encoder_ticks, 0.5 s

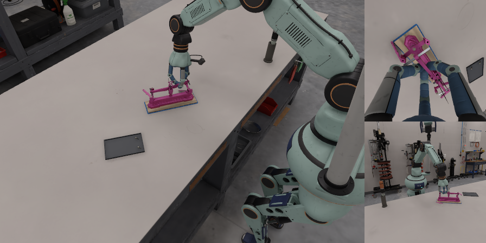R joints 1 45 76 16 58 -93, 558 50 90, -11 23 -97, 15 97 22, 0, tips 0 -9 142, 10 6 144, -4 0 140. Torso joints 253. Base. Camera -14 779 836, 42 -55 -73, -80 -60 -1
2057,2563,2908,2230,2705,994,0,0,-9,142,10,6,144,-4,0,140,253,0,0,2048

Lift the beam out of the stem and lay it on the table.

2066,2557,2919,2259,2697,963,23,0,12,128,-21,-12,116,19,-11,119,253,0,0,2048
